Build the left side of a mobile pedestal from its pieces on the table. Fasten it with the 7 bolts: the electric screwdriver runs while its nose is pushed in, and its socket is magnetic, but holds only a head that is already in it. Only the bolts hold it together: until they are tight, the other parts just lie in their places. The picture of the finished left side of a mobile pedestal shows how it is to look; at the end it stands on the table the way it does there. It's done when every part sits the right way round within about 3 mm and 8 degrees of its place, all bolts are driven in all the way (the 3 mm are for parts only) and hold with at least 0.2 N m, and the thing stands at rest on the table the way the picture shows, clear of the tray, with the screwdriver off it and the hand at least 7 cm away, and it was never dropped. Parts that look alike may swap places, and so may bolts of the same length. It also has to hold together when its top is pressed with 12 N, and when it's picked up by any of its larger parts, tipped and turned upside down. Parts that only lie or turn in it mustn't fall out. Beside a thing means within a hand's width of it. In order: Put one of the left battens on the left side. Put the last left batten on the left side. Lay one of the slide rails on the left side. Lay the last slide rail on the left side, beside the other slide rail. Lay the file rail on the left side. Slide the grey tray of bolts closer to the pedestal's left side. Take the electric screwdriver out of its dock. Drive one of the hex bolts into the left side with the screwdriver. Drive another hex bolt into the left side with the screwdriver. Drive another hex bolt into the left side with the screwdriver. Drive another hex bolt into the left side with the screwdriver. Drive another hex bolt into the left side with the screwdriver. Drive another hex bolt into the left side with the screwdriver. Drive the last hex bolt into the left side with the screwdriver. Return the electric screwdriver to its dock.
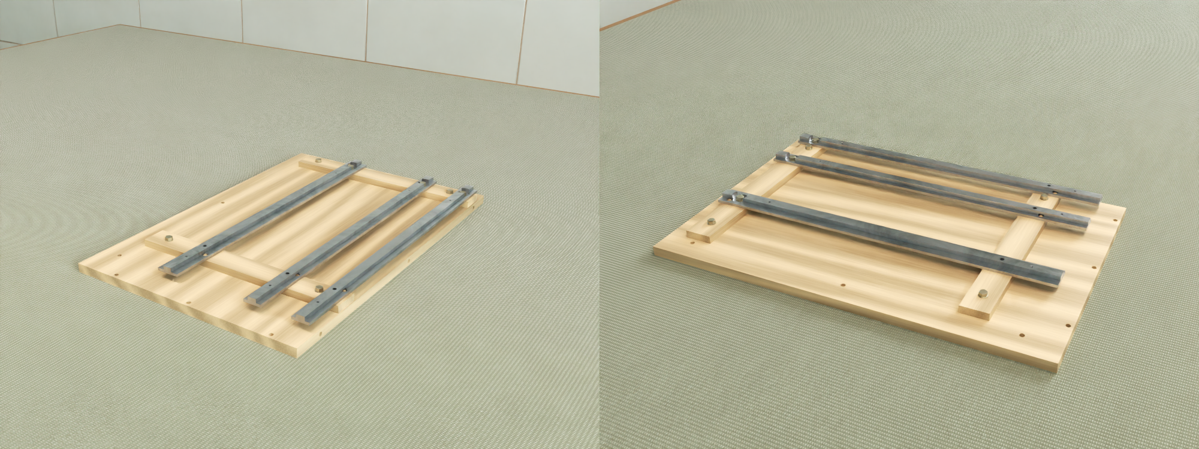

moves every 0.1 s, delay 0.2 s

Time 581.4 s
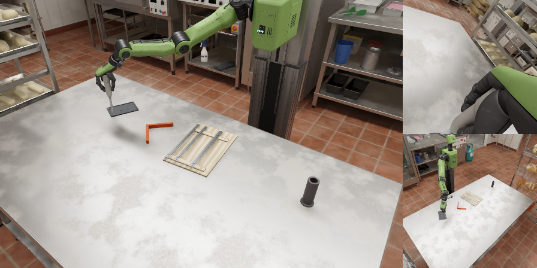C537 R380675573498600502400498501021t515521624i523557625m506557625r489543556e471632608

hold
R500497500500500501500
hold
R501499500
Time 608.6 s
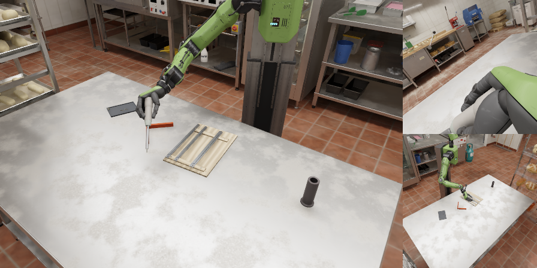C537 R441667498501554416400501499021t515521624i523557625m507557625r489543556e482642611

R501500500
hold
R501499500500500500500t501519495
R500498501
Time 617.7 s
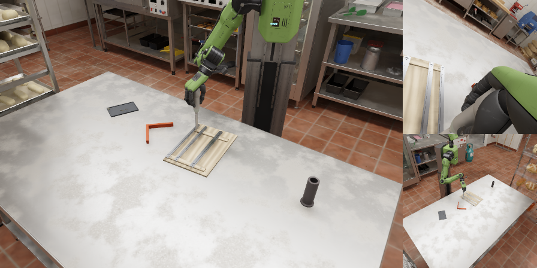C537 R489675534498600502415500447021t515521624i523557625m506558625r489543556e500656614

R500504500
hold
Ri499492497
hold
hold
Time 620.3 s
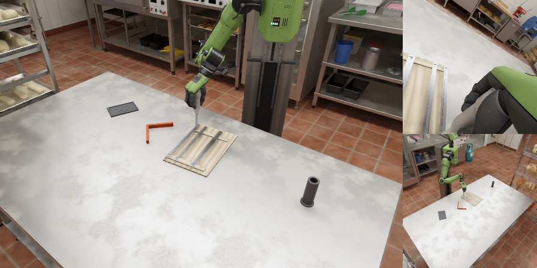C537 R490676534498600502418499443022t515520624i523558625m506558625r489543556e501656615

hold
R499509501
Rt501506499
R498509501500500499500
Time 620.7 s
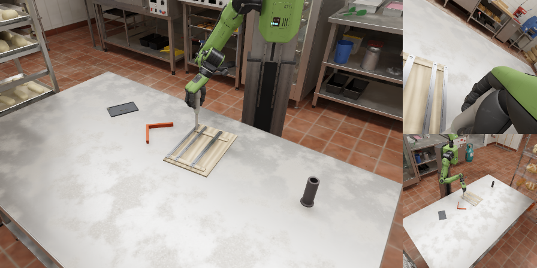C537 R490677534498600502418499443022t515520624i523558625m506558625r489543556e501657615

Rr501499501
hold
R499510501
Rr500500501
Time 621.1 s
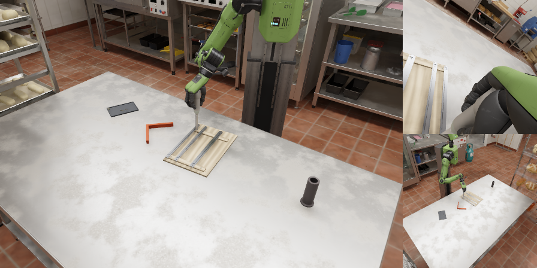C537 R490677534498600501418499443022t515520624i523558625m506558625r490543556e501656616

R498509502
hold
R498509501
hold
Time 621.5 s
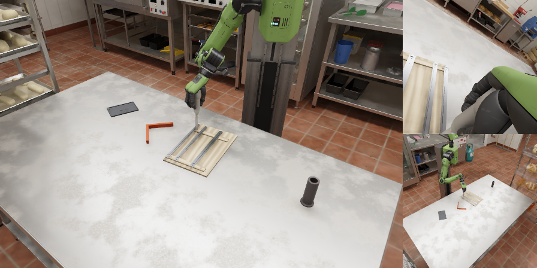C537 R490677534498600501418499443022t515520624i523558625m506558625r490543556e501656616

R498509501
hold
R498509501501500499500
hold
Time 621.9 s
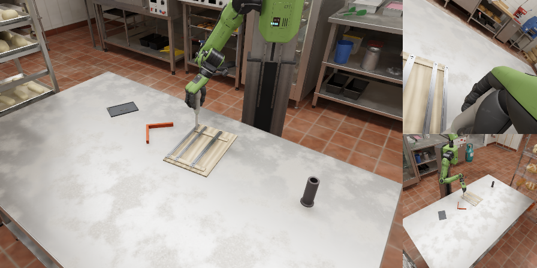C537 R490677534498600501418499443022t515520624i523558625m506558625r490543556e501656616

hold
R498509501
hold
hold
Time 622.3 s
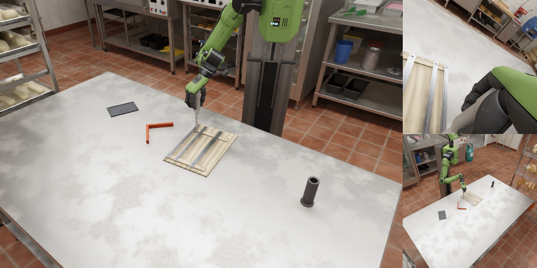C537 R490677534498600502418499443022t515520624i523558625m506558625r490543556e501657616

R498509501
hold
hold
R499509502
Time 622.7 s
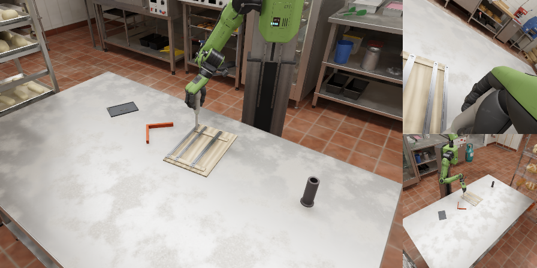C537 R490678534498600501418499442023t514520624i523557625m506559625r489544557e501657616

hold
hold
hold
hold
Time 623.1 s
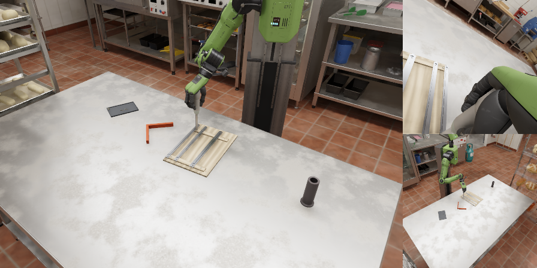C537 R489678534497600501418499442023t515520624i523558625m506559625r489543557e501656616

R499510501500500499500
hold
hold
hold
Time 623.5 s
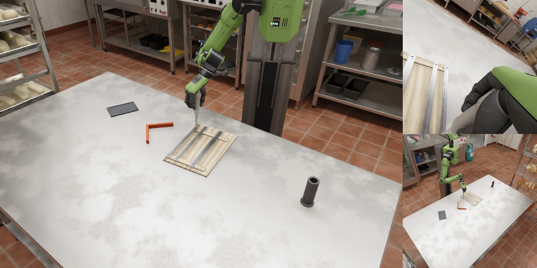C537 R489678534497600501418498442023t515520624i523557625m506559625r489543557e501656617

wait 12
Rt500512499i499496499m500494498
Rt501519497i499493498m499491497
R499509501t501520496i499492497m499491496
R499507501501501499500r501500499
R499505501501502499500m500491496
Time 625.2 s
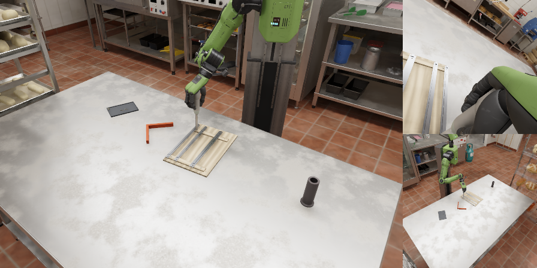C537 R489678534497600501418498442022t515521624i523557625m506558625r489543557e501656617

R500503501
R500501501500502499500
R500499501500502499500
R500499500500502499500
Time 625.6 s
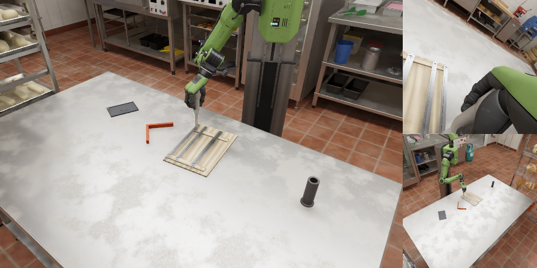C537 R489677534498600502417499444022t516521624i524557625m506558625r489543557e501656616

R500499500501502499500
R499500501501502499500
R499500501500502499500
R500499501
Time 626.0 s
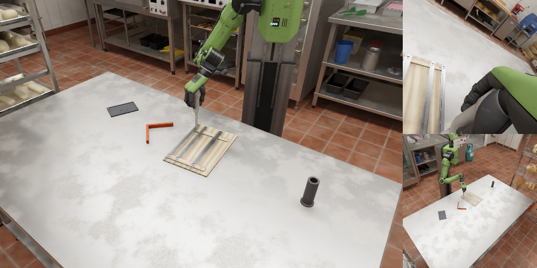C537 R489676534498600502416500446022t516521624i524557625m506558625r489543557e500656615

R502499500500499500500
R503499499500498500500
R504498498500498500500
hold
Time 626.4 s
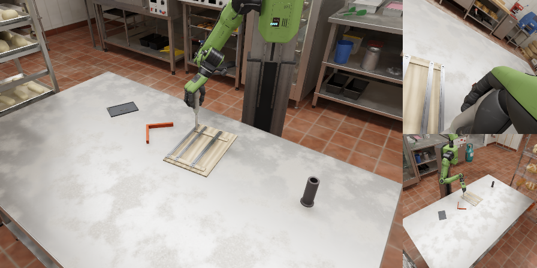C537 R489676534498600502416499446022t516521624i524557625m506558625r489543557e500656615

R502498500
R500498501500502499500
R499497501500503499500
R499497501
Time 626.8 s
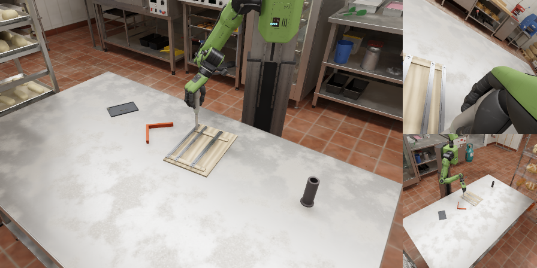C537 R489676534498600502416499446022t517521624i524557625m506558625r489543557e500656616

R501497500
R503498499501498500500
R504498498500497500500
R503499498t499520495
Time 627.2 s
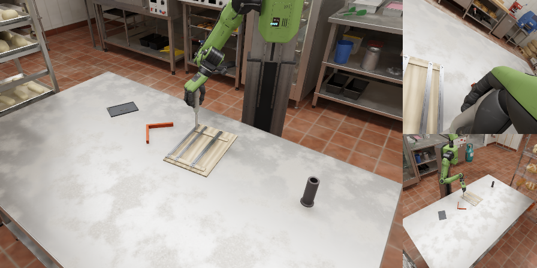C537 R489675534498600502415500447022t517521624i524557625m506558625r489543557e500656614

R501499500500500500500
R499499501500501500500
R499499501500501500500
R500499500
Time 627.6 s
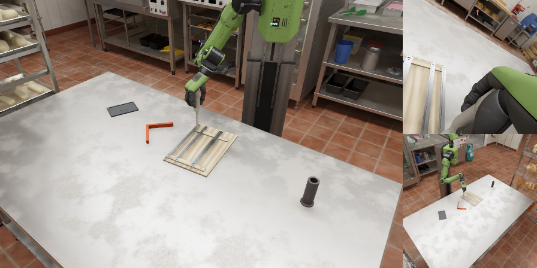C537 R489675534498600502416499446022t516521624i524557625m506558625r489543557e501656614

R501499500
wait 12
Rt498519495
hold
hold
hold
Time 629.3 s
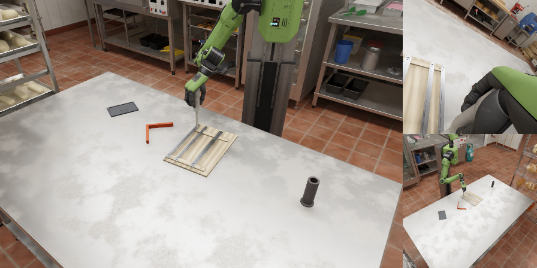C537 R489675534498600502416500446022t516521624i524557625m506558625r489543557e501656614

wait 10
R501497500m499490495
R501492499
R500486499500501501500
R501479499500501502500
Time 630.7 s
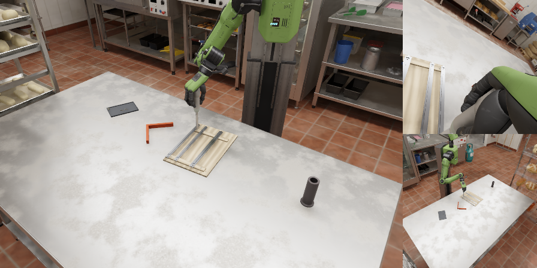C537 R489674534498600502416499446022t516520624i524557625m506558625r489543557e500656614

R501475500
R501476500501501502500
R501481501
R501489500
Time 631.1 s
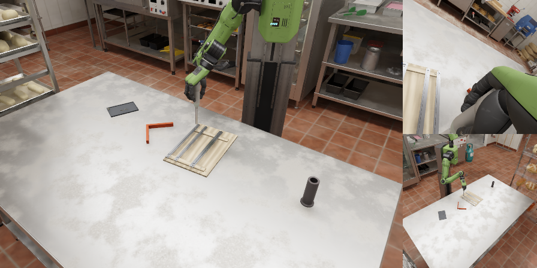C537 R489665534496600502415497447022t516520624i524557625m506558625r489543557e499655608

hold
R500499501500500500500
hold
hold
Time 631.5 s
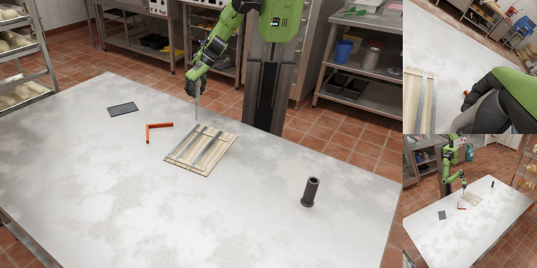C537 R489663534495600503415497448022t516520624i524557625m506558625r489543557e498655606

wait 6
B500500496
R498500503500501500500 B500500486
R494500509500504501500 B500500470
R491501517500506502500 B500500454
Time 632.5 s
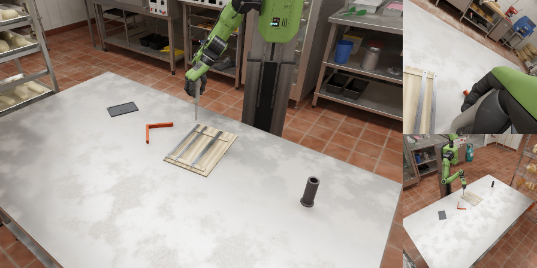C537 R489663535495600503414497448022t516520624i524557625m506558625r489543557e497655608

R490501521500507503500 B500500441
R491502521500507503500 B500500433
R494501518501506502500t498519496 B500500428
R497501513501504502500 B500500426
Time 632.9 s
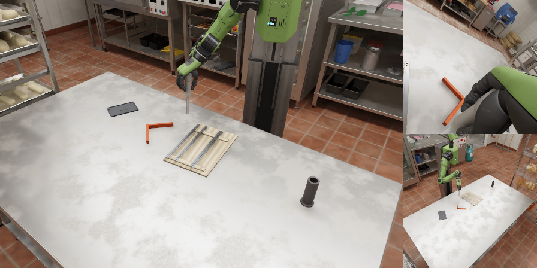C537 R475664557492600504405494469022t516520624i524557625m506558625r489543557e493651631

R499500507 B500500429
R500499501 B500500436
R501498494500499499500m500491496 B500500446
R502497487500497498500 B500500458
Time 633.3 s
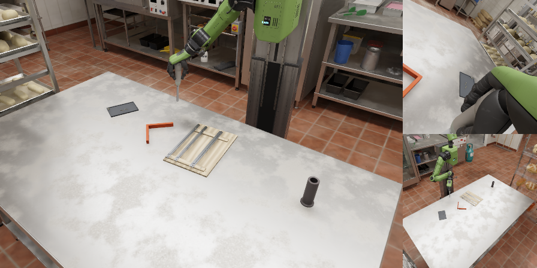C537 R464664587491599507401492494022t516520624i524556625m506558625r489543557e497649654

R502496481499494498500 B500500474
R501496478499493498500 B500500489
R502496477498492497500i498494498
R502497480499494498500
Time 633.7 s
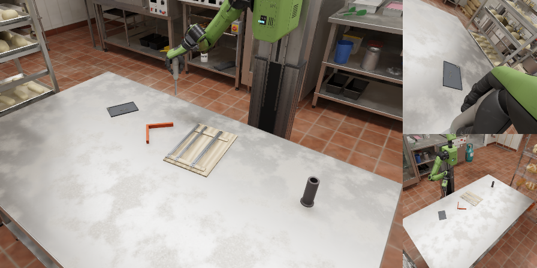C537 R462663595494600507400494499022t516520624i524556625m506558625r489543557e502652655

R502498487499496499500
R501499494499498500500
R501499498499499500500i499493497
R501499499
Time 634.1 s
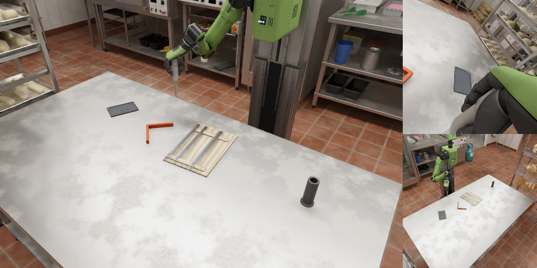C537 R463663588496600505400497491022t516520624i523557625m506558625r489543557e503655649

hold
hold
Ri499494498
hold
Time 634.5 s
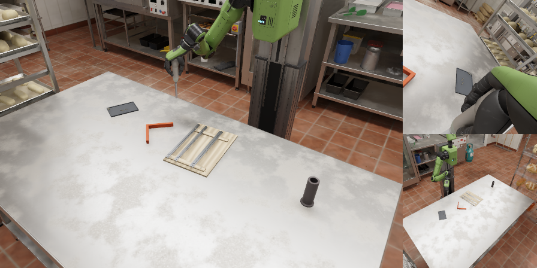C537 R463663587496600504400497491022t516520624i524557625m506558625r489543557e503655649

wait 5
R497499499
R492498498501501500500
R485496497502502501500
R479494495502502501500
R471493494502502502500
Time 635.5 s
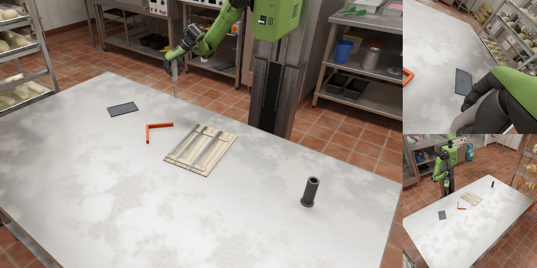C537 R460662587496600505400497492022t516520624i524556625m506558625r489543557e501654647

R464492493503503502500
R459491493503504501500
R455489494503504501500
R453488495502503502500
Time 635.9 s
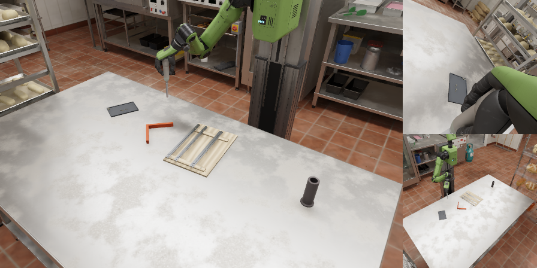C537 R447660584495599509400495496022t516520624i524556625m506558625r489543557e494651640

R453487496502503502500
R454487498501503501500
R454486499501503501500
R454486500501503501500
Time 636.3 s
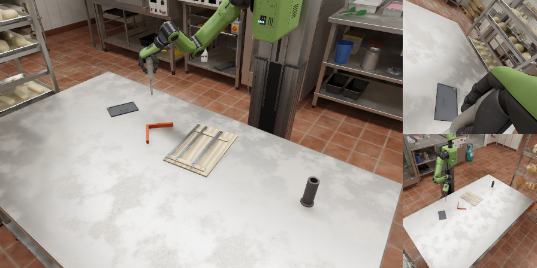C537 R428656582494599513400494500022t516520624i524556625m506558625r489543557e485644632

R454485502500502501500
R454484503499502501500
R454485503
R454485503498501501500
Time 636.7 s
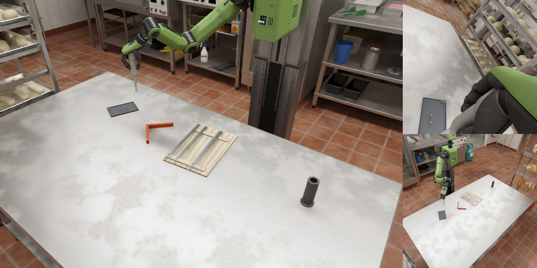C537 R408650582495599514400494504022t516520624i524556625m506558625r489543557e477635625

R454484504497501501500
R454483506496501501500
R456483508496500501500
R461484509496500501500
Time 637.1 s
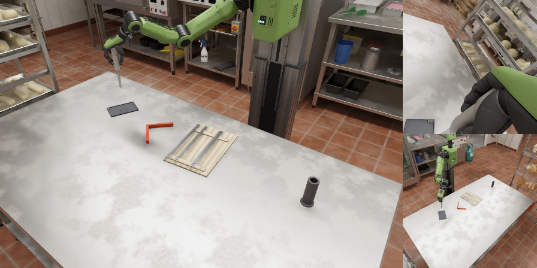C537 R389645584495599511400495506022t516520624i524556625m506558625r489543557e470623618

R467486510496499501500
R475489508496499501500
R483491506
R491494503498500502500
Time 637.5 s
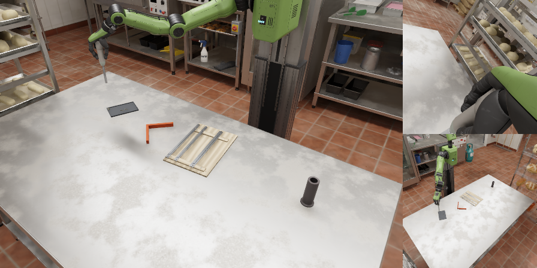C537 R373639587496600505400496506022t516520624i524556625m506558625r489543557e465609613

hold
hold
hold
hold
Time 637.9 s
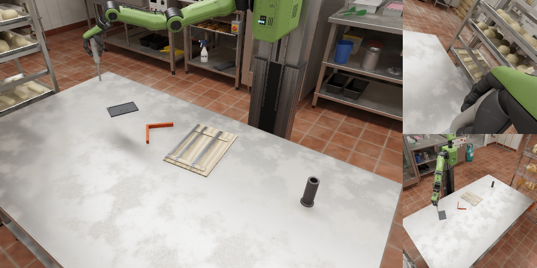C537 R370638588494600503400494506022t516520624i524556625m506558625r489543557e464606613

hold
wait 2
R501502500
R501508500e500509500
R501516500e500517499
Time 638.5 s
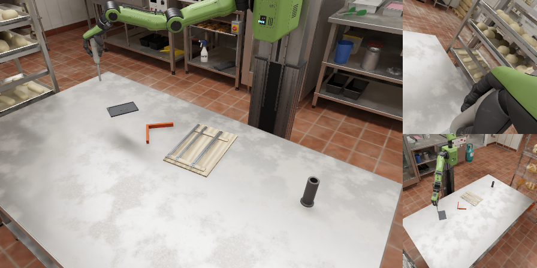C537 R369638588494600503400494506022t516520624i524556625m506558625r489543557e464607613

R501522500e499524499
R500525500e500527499
R501529500e499532499
R501532500e499535499
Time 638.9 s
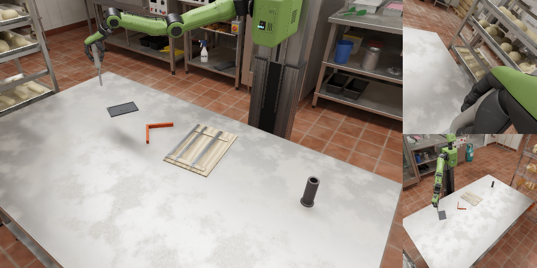C537 R369647588494600503400494506022t516520624i524556625m506558625r489543557e464616613

R501534500e499538499
R501533500e498540498
R500530500e497540498
R500527500e496538497
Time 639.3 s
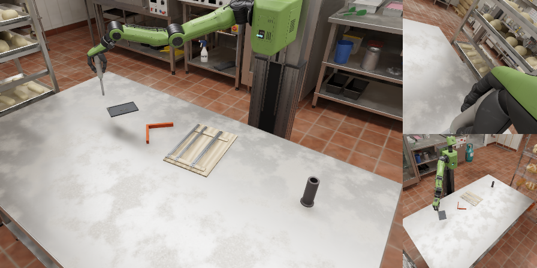C537 R370662588493600503400493506022t516520624i524556625m506558625r489543557e465628614

R500522500e496534497
R500516500e496529497
R500508500e496522497
Re496514498
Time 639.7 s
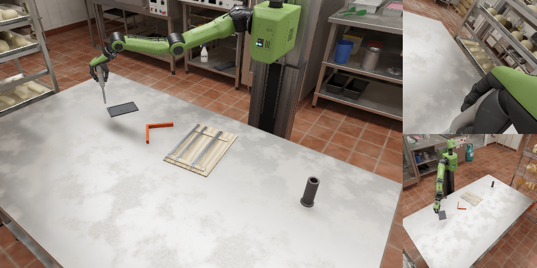C537 R370672588493600503400493506022t516520624i524556625m506558625r489543557e465638614

hold
hold
hold
hold
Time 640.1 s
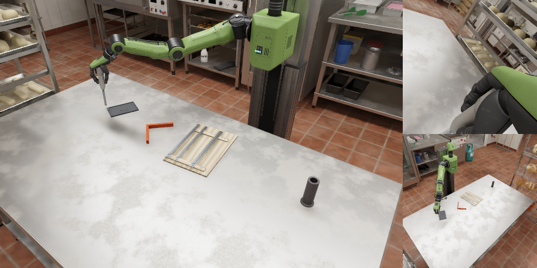C537 R369673588494600503400494506022t516520624i524556625m506558625r489543557e464642613

hold
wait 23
R501499500
R506502499500502499500
R511506498500504499500
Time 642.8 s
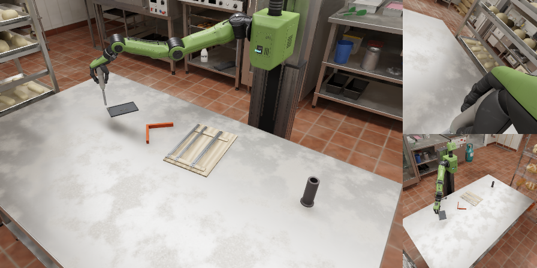C537 R370673588494600503400494506022t516520624i524556625m506558625r489543557e464642613

R511509498500504500500
R507509499
R504507500500501500500
R502504500
